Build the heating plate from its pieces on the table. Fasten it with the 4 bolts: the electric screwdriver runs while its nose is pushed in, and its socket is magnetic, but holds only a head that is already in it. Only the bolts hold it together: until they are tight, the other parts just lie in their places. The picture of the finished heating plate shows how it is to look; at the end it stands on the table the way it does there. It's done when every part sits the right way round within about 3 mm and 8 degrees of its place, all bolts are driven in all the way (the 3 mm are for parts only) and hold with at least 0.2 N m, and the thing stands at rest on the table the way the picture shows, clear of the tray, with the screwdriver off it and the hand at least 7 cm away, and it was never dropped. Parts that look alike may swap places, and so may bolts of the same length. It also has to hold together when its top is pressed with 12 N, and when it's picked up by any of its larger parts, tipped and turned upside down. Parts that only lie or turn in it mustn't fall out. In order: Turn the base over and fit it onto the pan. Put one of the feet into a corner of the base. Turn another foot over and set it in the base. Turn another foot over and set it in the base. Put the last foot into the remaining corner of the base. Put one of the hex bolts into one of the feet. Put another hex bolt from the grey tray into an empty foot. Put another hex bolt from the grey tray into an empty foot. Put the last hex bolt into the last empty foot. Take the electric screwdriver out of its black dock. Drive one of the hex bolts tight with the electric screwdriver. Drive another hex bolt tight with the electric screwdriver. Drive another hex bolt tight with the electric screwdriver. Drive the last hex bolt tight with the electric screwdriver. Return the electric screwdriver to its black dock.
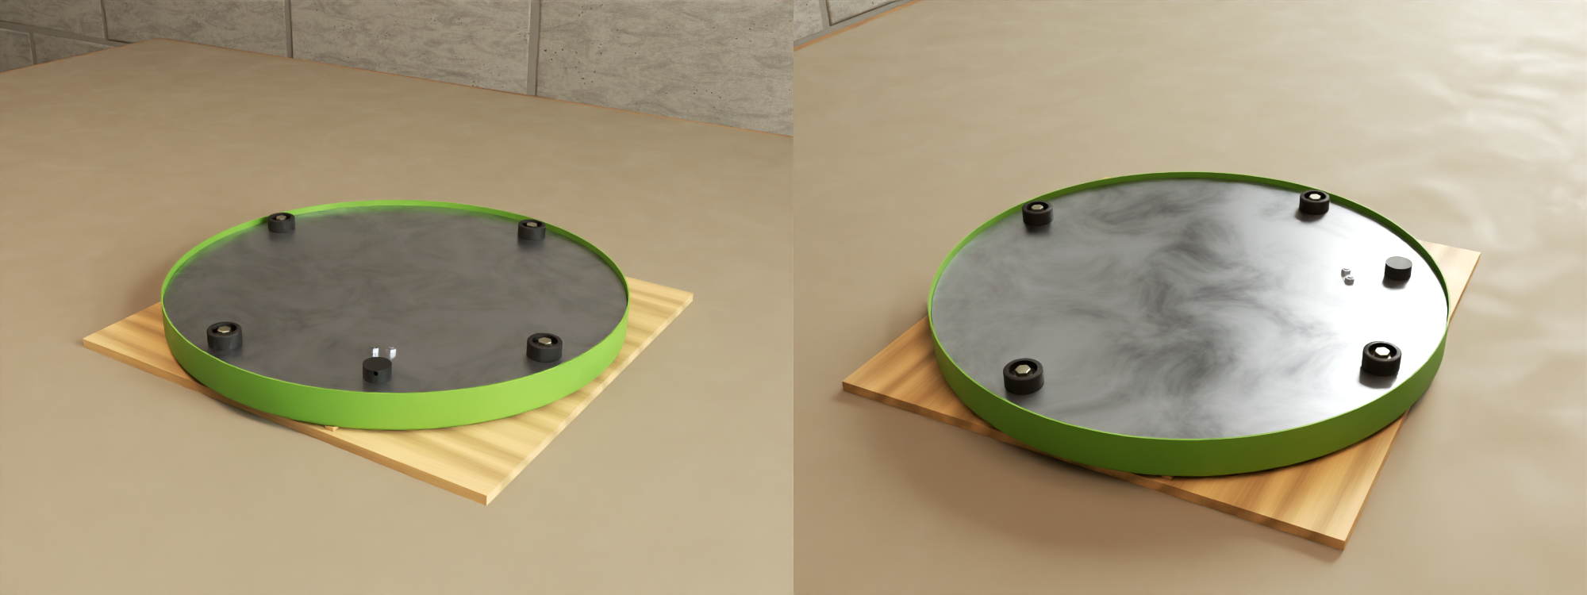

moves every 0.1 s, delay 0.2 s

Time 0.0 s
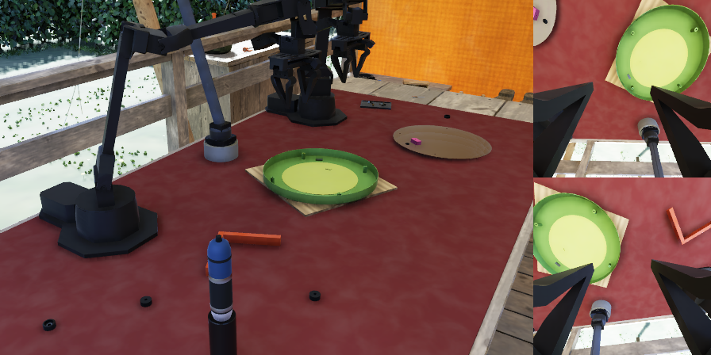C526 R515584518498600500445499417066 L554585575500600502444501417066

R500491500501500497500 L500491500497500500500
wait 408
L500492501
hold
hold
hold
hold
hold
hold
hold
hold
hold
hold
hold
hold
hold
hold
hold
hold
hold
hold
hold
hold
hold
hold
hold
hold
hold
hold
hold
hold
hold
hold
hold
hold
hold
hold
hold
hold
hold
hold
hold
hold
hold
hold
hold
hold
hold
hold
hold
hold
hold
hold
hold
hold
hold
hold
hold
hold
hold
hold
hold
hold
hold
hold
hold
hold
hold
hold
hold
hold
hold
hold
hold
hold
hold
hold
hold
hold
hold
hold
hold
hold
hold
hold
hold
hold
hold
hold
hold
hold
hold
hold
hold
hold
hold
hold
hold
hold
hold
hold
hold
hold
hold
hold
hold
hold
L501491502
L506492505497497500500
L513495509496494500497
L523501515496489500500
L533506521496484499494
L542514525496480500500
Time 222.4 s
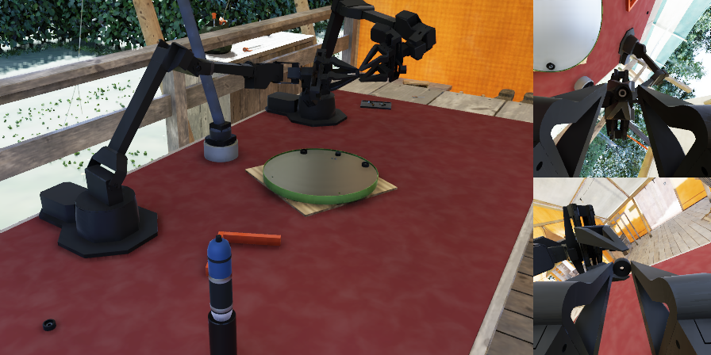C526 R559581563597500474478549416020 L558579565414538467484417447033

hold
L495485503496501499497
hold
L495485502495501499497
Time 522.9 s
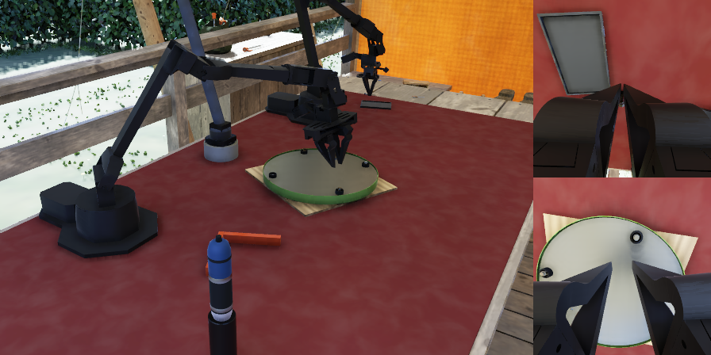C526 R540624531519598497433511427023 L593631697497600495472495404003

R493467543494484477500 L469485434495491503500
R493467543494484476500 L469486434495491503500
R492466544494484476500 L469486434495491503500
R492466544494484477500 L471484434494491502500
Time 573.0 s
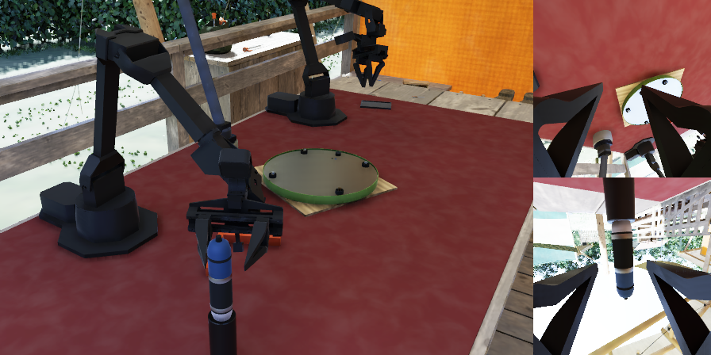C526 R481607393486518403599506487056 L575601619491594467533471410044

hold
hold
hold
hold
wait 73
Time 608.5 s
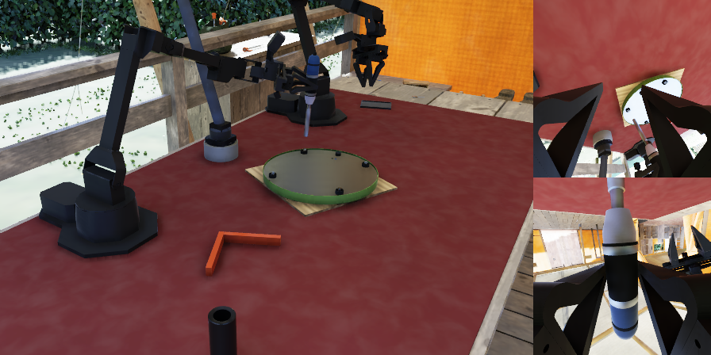C526 R534591576597523498502502600031 L575601619491594467533471410044

hold
hold
hold
hold
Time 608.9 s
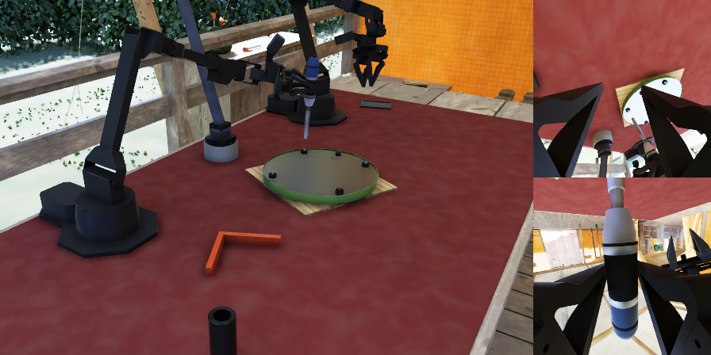C526 R534592576597523498502502600031 L575601619491594467533471410044

hold
hold
hold
hold
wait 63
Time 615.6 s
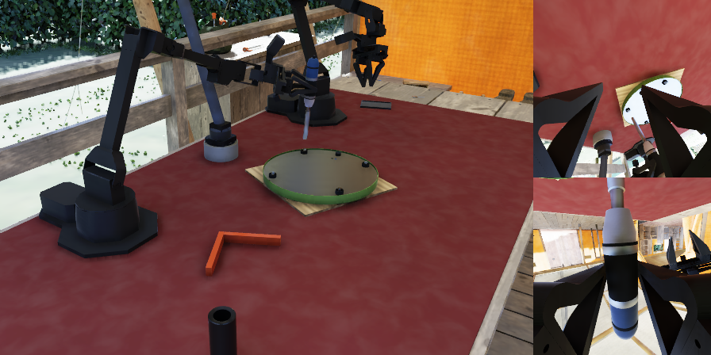C526 R534593576597524498502503600031 L575601619491594467533471410044

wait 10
R500487502
R500489502
R500493502
R500496502
R500499502
R500500502
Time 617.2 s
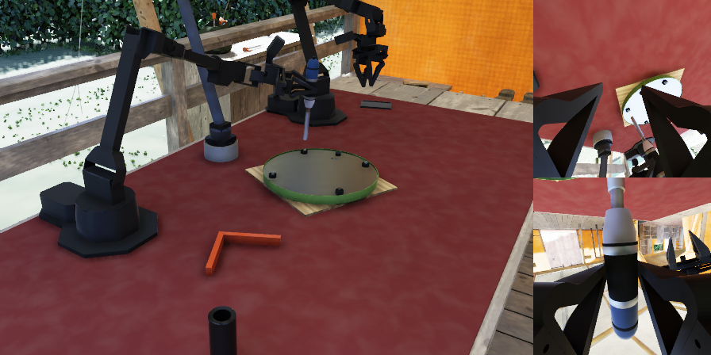C526 R534594577597523498502502600031 L575601619491594467533471410044

R500499502
R500498502
R499496502
R499494502
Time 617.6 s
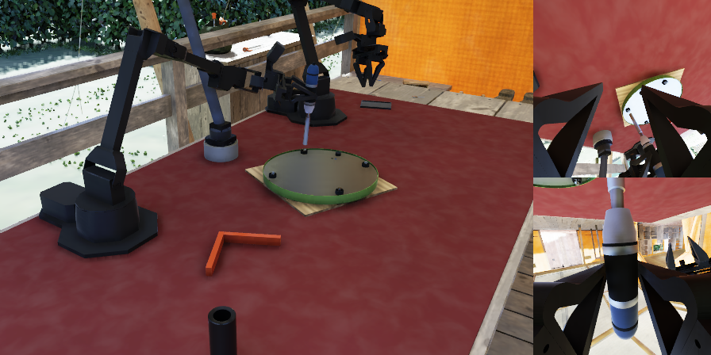C526 R534598577597523498502502600031 L575601619491594467533471410044

R499493501
R499493502501499498500
R499494502
R499495502500499499500
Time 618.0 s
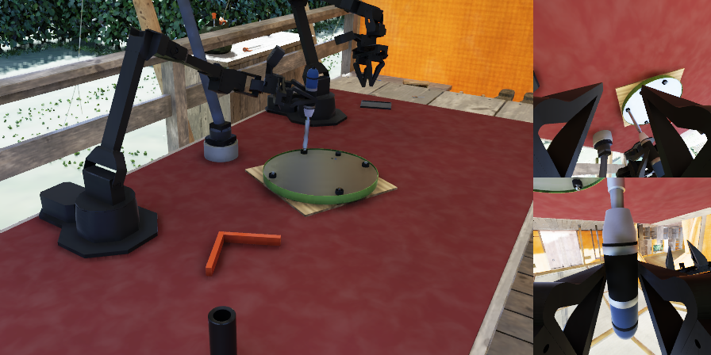C526 R534600577597524498502502600031 L575601619491594467533471410044

R499499502
R499503502500500500500
R499506501499500501500
R498509501
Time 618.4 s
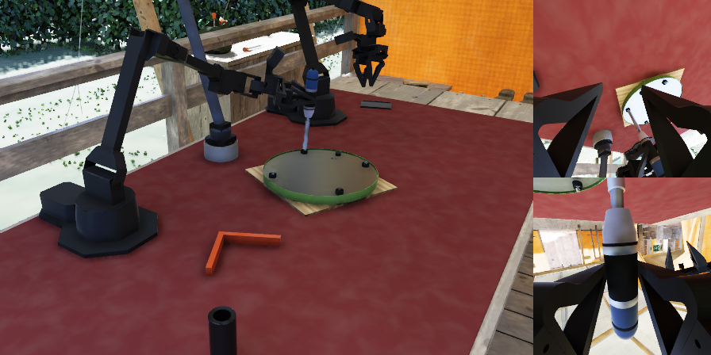C526 R534601577597523498501502600031 L575601619491594467533471410044

R498510500
R498510500499500502500
hold
hold
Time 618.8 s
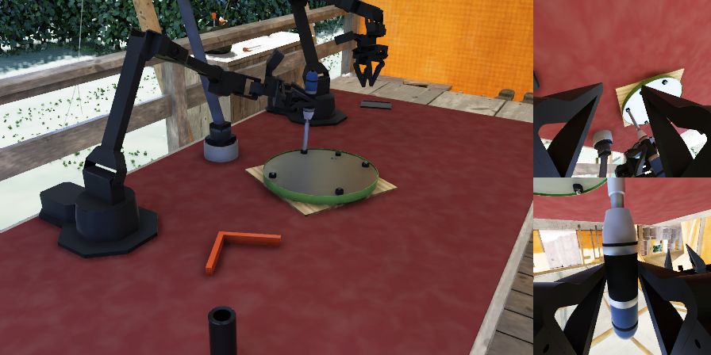C526 R533602577597523498501503600031 L575601619491594467533471410044

hold
hold
hold
R500507498
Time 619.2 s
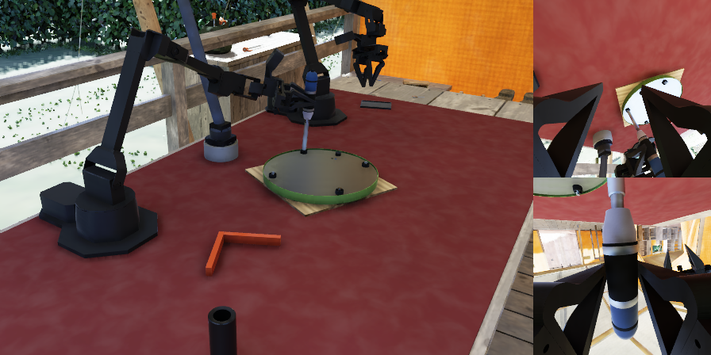C526 R533602577597524498501503600031 L575601619491594467533471410044

hold
hold
hold
hold
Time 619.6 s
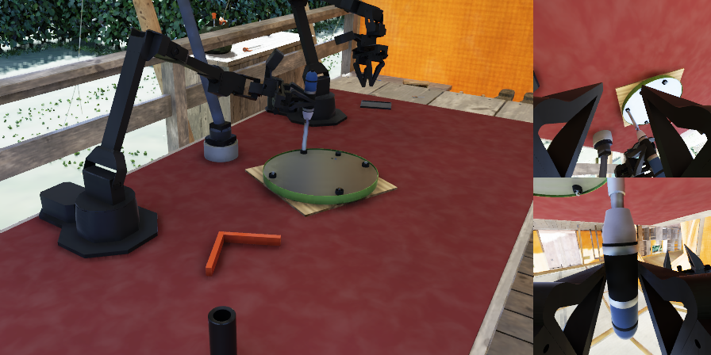C526 R533602577597524498501503600031 L575601619491594467533471410044

hold
hold
hold
hold
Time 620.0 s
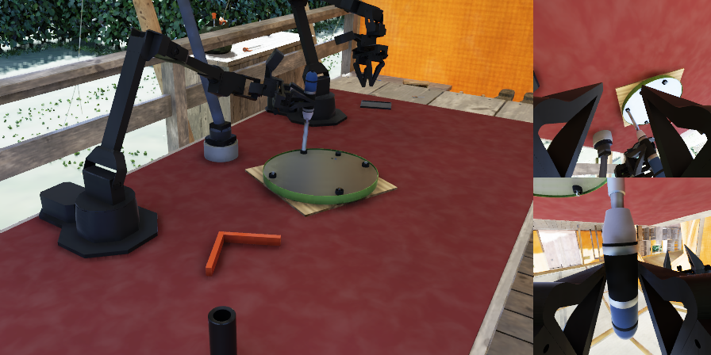C526 R533602577597524498501503600031 L575601619491594467533471410044

hold
hold
hold
hold
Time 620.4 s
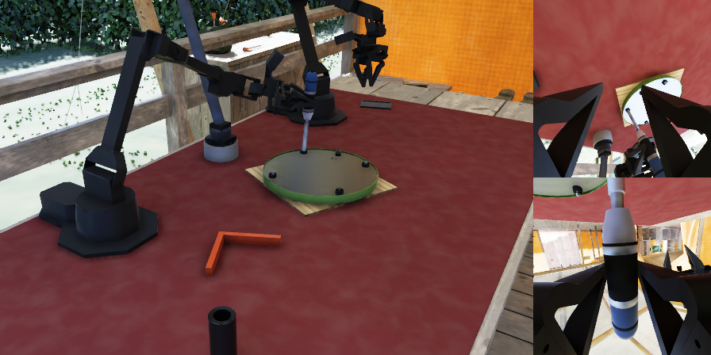C526 R533602577597524498501503600031 L575601619491594467533471410044

hold
hold
hold
hold
